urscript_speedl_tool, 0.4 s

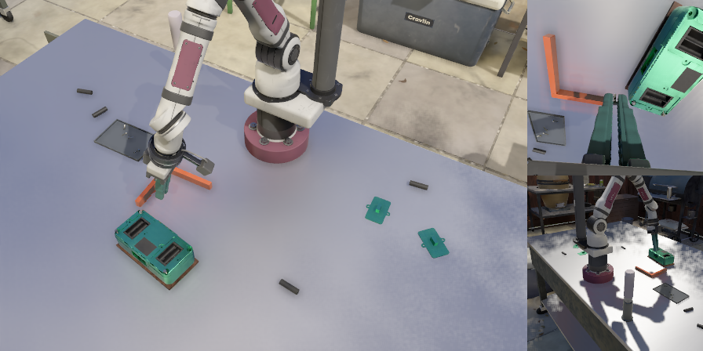R -228 824 641, -24 96 11, -38 2 -93, 6. Camera 936, -1 77 64, 100 1 0

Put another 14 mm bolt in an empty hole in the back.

speedl(in_tool([0.170, 0.133, -0.053, -0.23, -0.48, -0.51]), a=5)
rq_move(244)
